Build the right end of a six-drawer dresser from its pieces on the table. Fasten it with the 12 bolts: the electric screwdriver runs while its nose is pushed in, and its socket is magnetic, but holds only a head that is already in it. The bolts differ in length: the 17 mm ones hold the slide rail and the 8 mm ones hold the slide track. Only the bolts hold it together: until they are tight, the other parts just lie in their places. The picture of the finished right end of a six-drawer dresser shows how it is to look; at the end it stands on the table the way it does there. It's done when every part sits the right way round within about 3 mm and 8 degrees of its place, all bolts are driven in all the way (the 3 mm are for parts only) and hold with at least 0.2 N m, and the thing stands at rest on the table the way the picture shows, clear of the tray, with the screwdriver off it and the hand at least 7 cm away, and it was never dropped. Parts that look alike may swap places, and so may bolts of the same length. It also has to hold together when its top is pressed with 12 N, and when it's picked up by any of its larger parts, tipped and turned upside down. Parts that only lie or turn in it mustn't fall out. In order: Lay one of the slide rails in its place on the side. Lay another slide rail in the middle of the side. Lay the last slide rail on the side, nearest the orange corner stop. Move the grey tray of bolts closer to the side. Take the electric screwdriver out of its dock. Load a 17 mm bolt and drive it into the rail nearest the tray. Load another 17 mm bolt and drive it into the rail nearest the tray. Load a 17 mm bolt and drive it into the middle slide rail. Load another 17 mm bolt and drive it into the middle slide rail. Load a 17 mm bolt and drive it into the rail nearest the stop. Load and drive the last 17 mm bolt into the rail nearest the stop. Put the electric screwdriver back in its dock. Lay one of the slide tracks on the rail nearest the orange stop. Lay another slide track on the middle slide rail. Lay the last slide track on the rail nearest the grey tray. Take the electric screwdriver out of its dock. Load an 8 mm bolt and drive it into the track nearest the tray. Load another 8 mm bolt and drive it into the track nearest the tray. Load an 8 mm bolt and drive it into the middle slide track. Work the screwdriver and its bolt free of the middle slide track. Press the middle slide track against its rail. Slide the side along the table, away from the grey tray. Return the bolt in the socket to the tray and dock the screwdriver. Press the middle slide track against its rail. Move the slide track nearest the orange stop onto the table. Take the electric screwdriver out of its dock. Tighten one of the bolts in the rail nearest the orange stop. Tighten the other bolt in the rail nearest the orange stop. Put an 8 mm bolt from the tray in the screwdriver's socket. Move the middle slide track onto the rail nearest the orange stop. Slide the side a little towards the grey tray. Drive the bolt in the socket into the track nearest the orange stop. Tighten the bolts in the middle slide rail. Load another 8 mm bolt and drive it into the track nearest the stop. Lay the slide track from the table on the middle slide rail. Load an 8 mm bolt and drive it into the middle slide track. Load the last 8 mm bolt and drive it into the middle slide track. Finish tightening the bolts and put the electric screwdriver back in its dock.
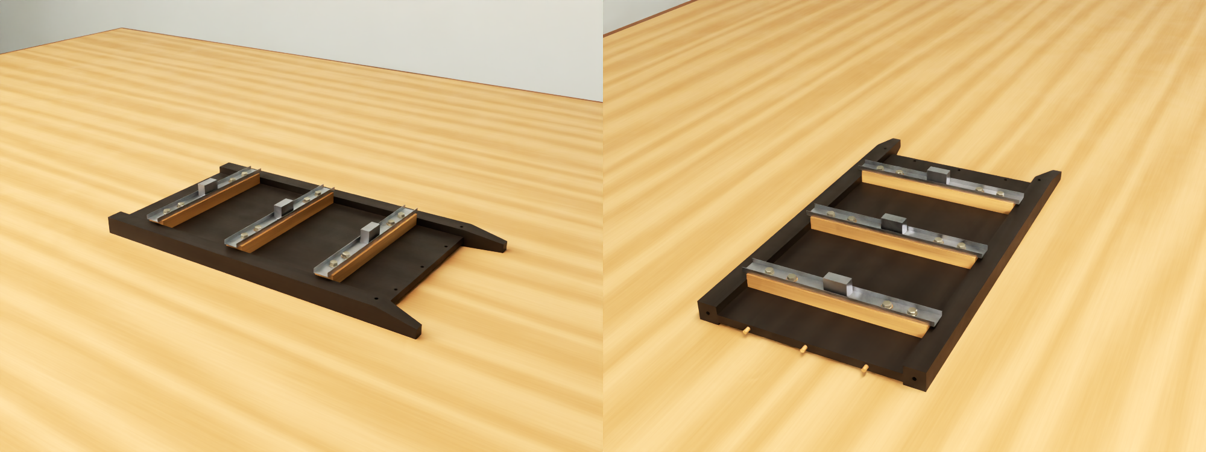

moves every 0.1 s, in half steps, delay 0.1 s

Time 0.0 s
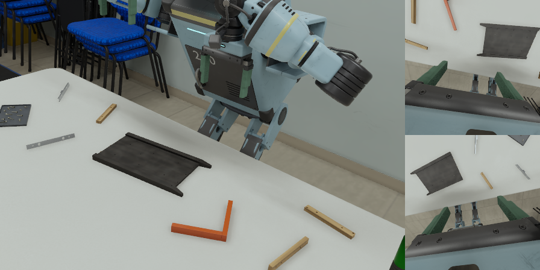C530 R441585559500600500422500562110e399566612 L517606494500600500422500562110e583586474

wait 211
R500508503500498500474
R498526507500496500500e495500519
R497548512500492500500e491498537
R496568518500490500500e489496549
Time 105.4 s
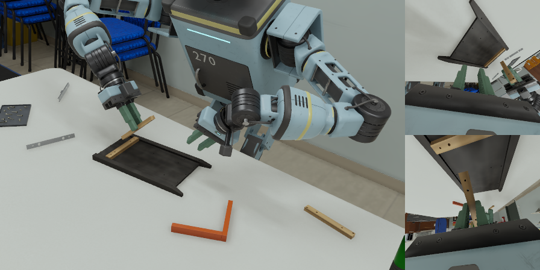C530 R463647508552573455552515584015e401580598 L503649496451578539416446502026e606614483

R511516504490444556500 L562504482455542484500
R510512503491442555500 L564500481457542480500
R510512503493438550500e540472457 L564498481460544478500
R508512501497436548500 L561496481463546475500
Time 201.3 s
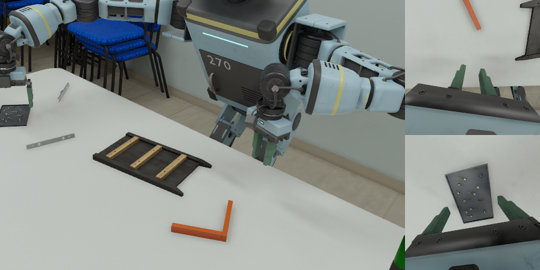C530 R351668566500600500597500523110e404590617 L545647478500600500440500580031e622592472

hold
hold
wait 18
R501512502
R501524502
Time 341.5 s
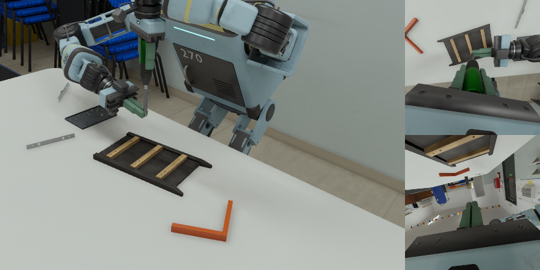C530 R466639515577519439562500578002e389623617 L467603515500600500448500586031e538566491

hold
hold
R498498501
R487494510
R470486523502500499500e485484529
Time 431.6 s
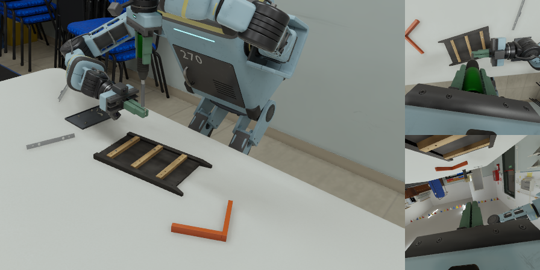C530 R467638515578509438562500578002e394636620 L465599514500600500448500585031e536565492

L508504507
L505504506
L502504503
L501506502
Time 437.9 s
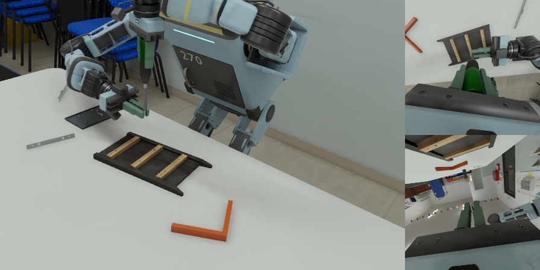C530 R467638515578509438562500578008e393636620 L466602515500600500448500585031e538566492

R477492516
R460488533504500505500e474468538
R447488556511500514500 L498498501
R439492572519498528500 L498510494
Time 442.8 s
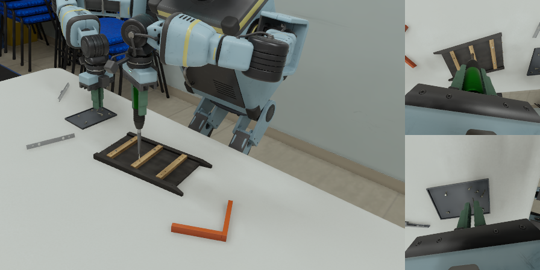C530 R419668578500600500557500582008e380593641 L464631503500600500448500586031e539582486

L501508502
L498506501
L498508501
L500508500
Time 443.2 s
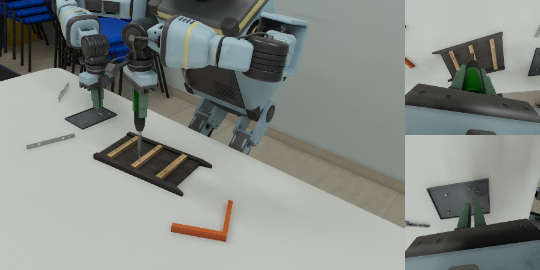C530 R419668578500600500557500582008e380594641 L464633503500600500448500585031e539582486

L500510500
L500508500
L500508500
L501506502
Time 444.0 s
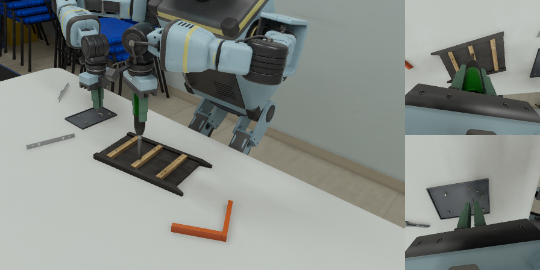C530 R419668578500600500557500582008e380594641 L464636503500600500448500585031e539584486

hold
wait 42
R500504500500498500500 L502500499
R503508500500494500500 L503504500
R504514502500492500500 L503508500
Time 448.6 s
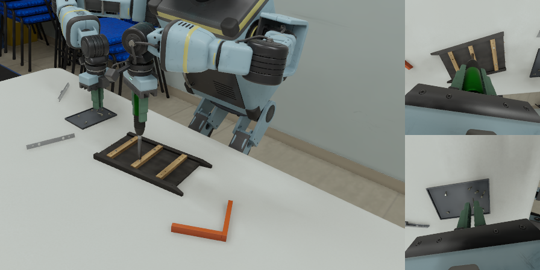C530 R419668578500600500556500583008e380594641 L464636503500600500448500585031e539584486

R504516502 L503510500
R504518502 L502512499
R500518500
R500514500 L500510500
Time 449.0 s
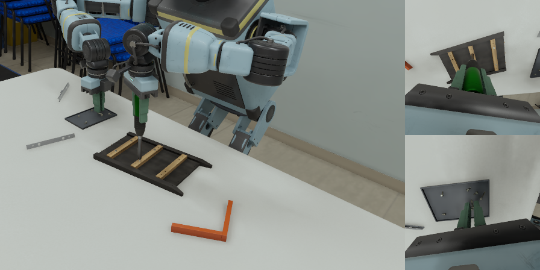C530 R420672578500600500553500585008e380595640 L464636503499600500448500586031e539584486

R500510500
R500508500 L502510499
R499508498 L502510499
R500506500
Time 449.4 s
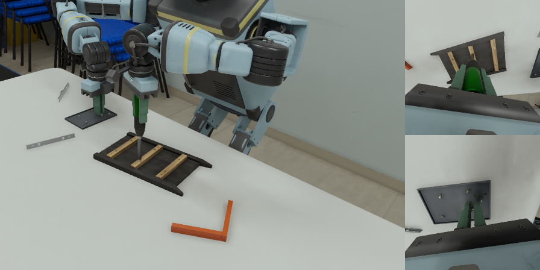C530 R420674578500600500554500584008e380597640 L464637503500600500448500586031e539584486

R500504500
R500502500
R500502500500500500492
L500510500
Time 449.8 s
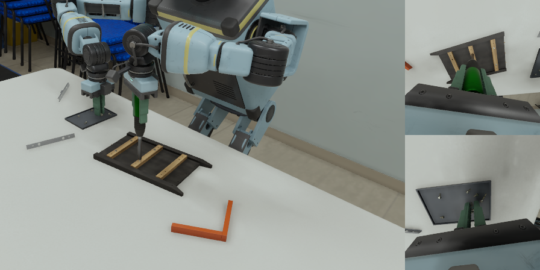C530 R420675578500600500554500584008e380597640 L464637503500600500448500585031e539584486

L502512499
hold
hold
L500508500
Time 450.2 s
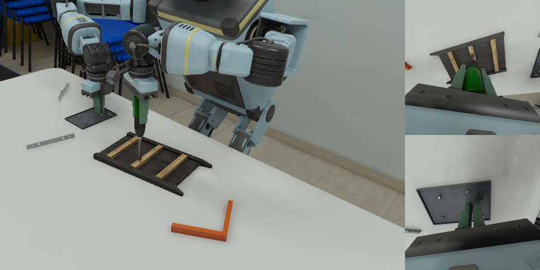C530 R420675578500600500553500585006e380597640 L464637503500600500448500585031e539585486

hold
hold
L502510499
R500498500
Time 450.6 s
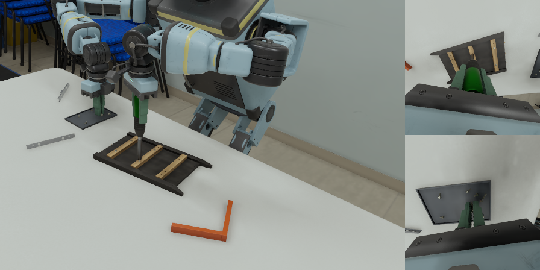C530 R420675578500600500553500585006e380597640 L464637503500600500448500585031e539584486

R498492501 L502510499
R498484501
R500482500 L501510502
R500482497
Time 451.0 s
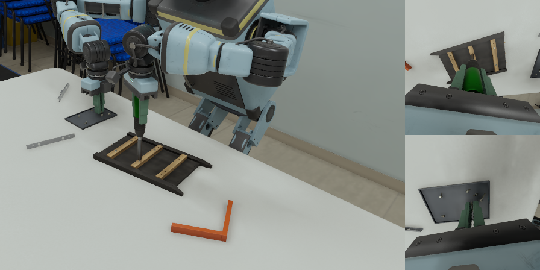C530 R420672579500600500554500584006e380597641 L464637503500600500448500585031e539585486

R498486497 L500510500
hold
R499498498 L500510500
hold
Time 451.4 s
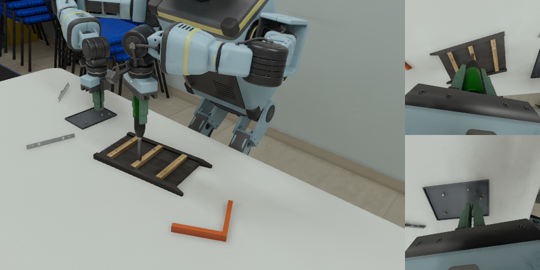C530 R420670578500600500553500584006e380595641 L464637503500600500448500585031e539585486

L502512499
hold
hold
hold
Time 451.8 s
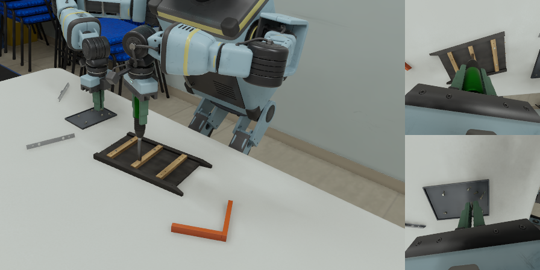C530 R420670578500600500554500584006e380595641 L464638503500600500448500585031e539585486

hold
hold
hold
hold
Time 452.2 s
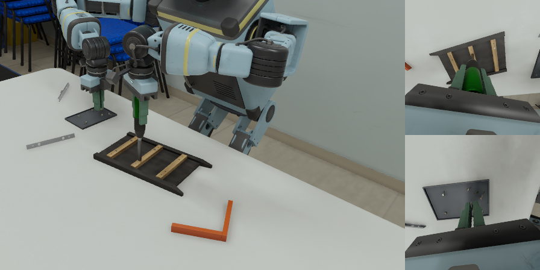C530 R420670578500600500553500584006e380595641 L464638503500600500448500585031e539585486

L500510500
hold
hold
L503510500
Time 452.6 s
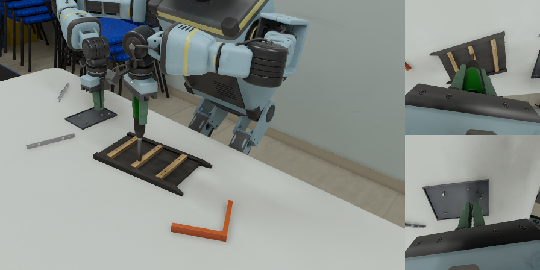C530 R420670578500600500553500584006e380595641 L464638503500600500448500585031e539585486

hold
hold
L502510499
hold
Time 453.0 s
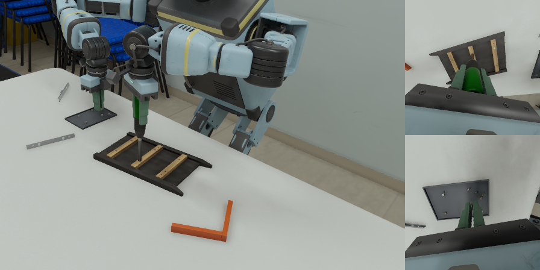C530 R420670578500600500553500584006e380595641 L464638504499600500448500585031e539585486

L499510498
hold
L500510500
hold
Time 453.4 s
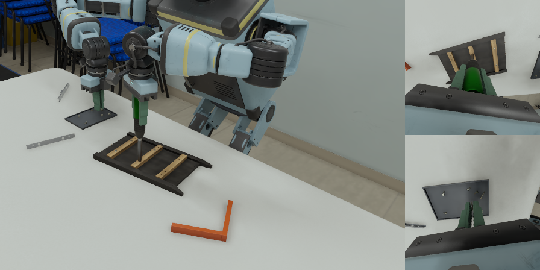C530 R420670578500600500553500584006e380595641 L464638503500600500447500585031e539585486

L502510499
hold
hold
hold
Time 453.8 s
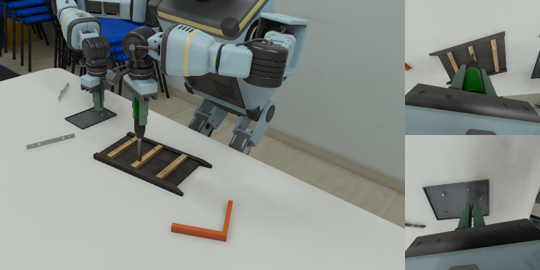C530 R420670578500600500553500584006e380595641 L464638503500600500448500585031e539585486

hold
L502506499
L502502499
L500500500
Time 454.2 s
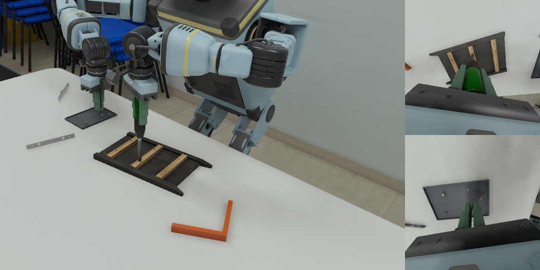C530 R420670578500600500553500584006e380595641 L464638503500600500448500585031e539585486

L500502500
L500502500
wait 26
R500506500
R501512502
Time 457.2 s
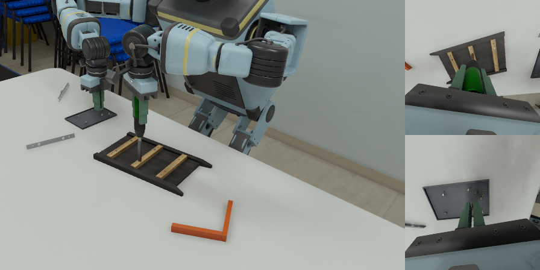C530 R420670578500600500553500585006e380595641 L464637503500600500448500585031e539585486

R501518502
R500518500
R502516499
R502512499500500500515
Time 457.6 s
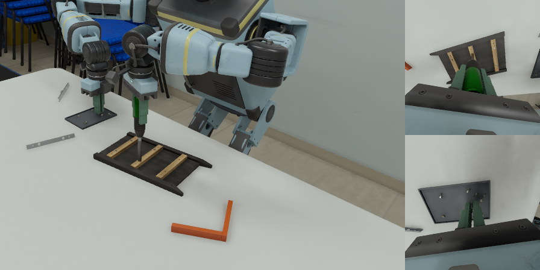C530 R420674578500600500554500584006e380597641 L464637503500600500448500585031e539585486

R500506500500500500503
R500502500
R500496500e500490497
R500488500
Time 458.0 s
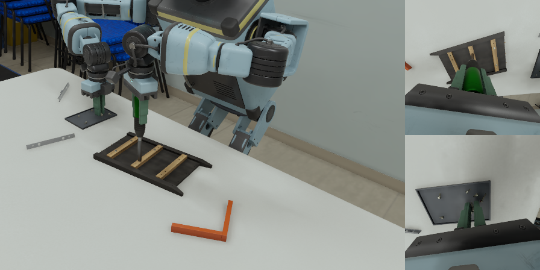C530 R420675578500600500553500585008e380598640 L464637504500600500448500585031e539585486

R500478500
R497474500
R498478501
R498482501
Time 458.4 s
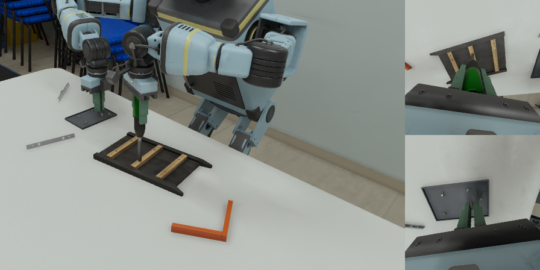C530 R420670578500600500554500584008e380595641 L464637503500600500448500585031e539585486

R499488498
hold
hold
hold
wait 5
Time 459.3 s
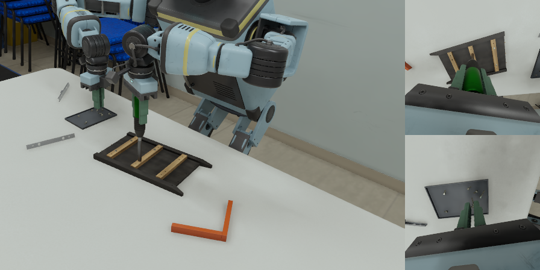C530 R420668578500600500553500585008e380594641 L464637503500600500448500585031e539585486

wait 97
R497504502
R495508504
R496510501
R497512500
R498512501
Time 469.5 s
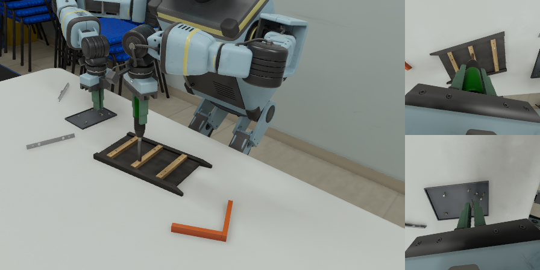C530 R419670579500600500553500585008e380595642 L464637503500600500448500585031e539585486

R498512501
R500512500
R502512499
R502510499
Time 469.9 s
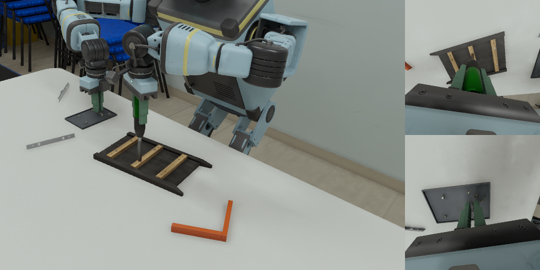C530 R419672579500600500553500585008e380596642 L464637503500600500448500585031e539585486

R502506499
R503506500
R503506500
R500506500
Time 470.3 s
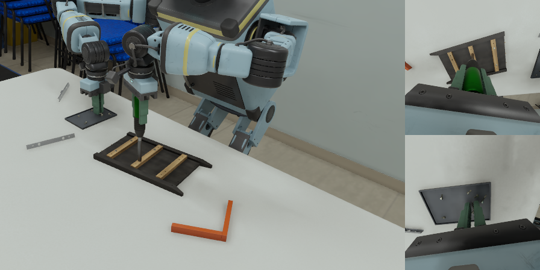C530 R419674579500600500554500584008e380597641 L464637503500600500448500585031e539585486

R500506500
R500506500
R500500500 L500498500
hold
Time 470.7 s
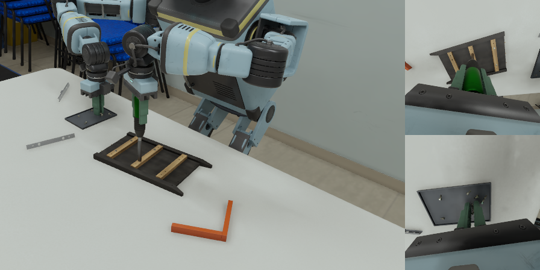C530 R419675579500600500553500584008e380597641 L464637503500600500448500585031e539585486

hold
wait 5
R500500500500500500492
hold
hold
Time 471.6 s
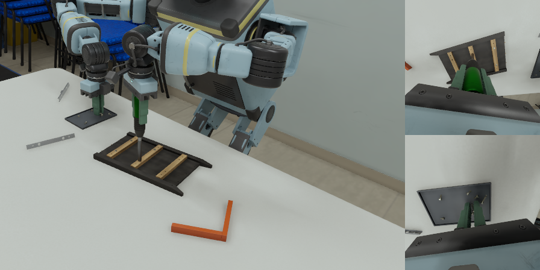C530 R419675579500600500553500584003e380597641 L464637503500600500448500585031e539585486

R500502500
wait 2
R501500502
R501494502
R500488500
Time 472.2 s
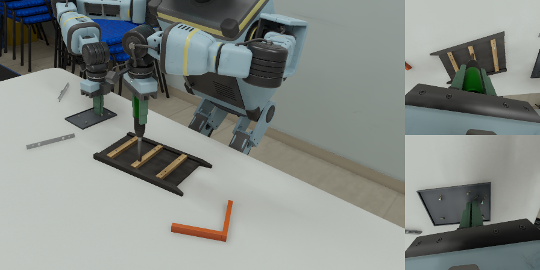C530 R419675579500600500553500585002e380597641 L464637503500600500448500585031e539585486

R499484498
R499482498
R499482498
R500486500
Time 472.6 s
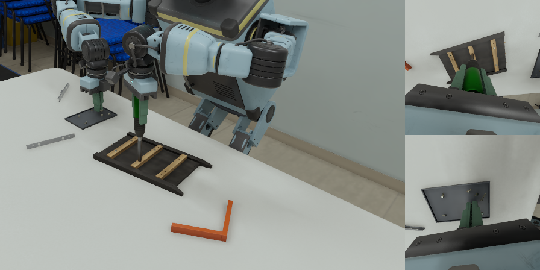C530 R419671579500600500553500585002e380596642 L464637503500600500448500585031e539585486

hold
hold
hold
R500500500
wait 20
L503498508492500503500
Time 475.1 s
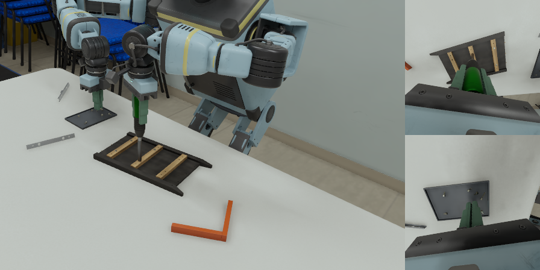C530 R419670579500600500553500585002e380595642 L464637503500600500448500585031e539585486

L508498514486500508500
L514500522479500512500
L515502526475500514500
L516506531472500516500
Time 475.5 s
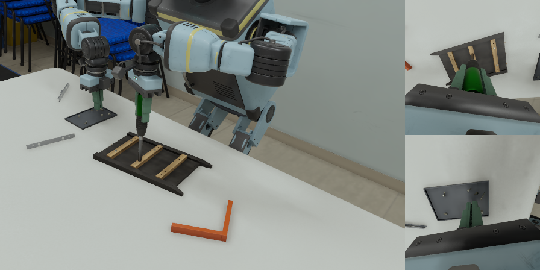C530 R419670579500600500553500585002e380595642 L466638506495599491448505585031e541584485

R500498500 L516508531472500516500
R498482501 L518510529472500516500
R500462497499502498500 L516512528474500515500e489488506
R516442478488502484500 L514510522479500512500
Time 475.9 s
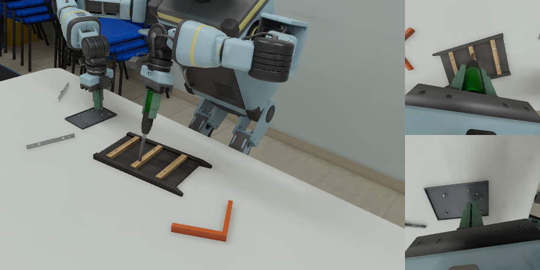C530 R419668579500600500553500585002e380595642 L470639513483594470447517583031e542582486

R535430453476502468500 L509504515486500508500
R549428432465504454500e501496527 L506496508492500503500
R558430418460504445500 L502490503
R563430411456504440500 L500484500502500499500
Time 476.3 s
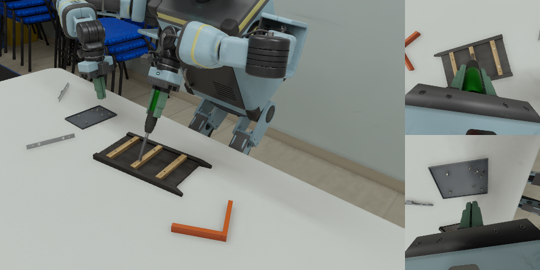C530 R425655570520597485556502583002e380593647 L472640516477588459445523581031e540580486

R563434408455504439500 L499476498503500498500
R563446408456504440500 L498466497508500497500
R562460407458504442500e501554472 L494454495512500493500e512476503
R558474408459506443500 L489436489517500489500
